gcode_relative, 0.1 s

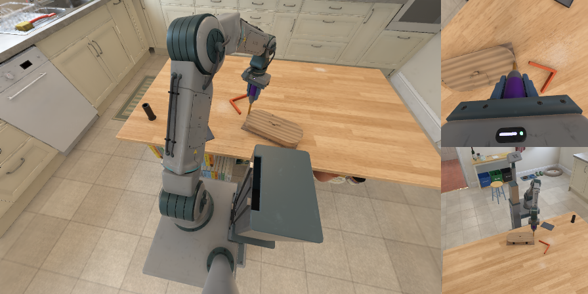R -117 -536 185, 0 -1 -100, 87 -50 0, 34. Base. Head -80 58. Camera -65 83 668, 9 -52 -85, -99 -17 0

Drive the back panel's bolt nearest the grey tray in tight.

G91 G1 X0.0 Y0.0 Z0.0 A0.0 B0.0 C0.0 S24.4
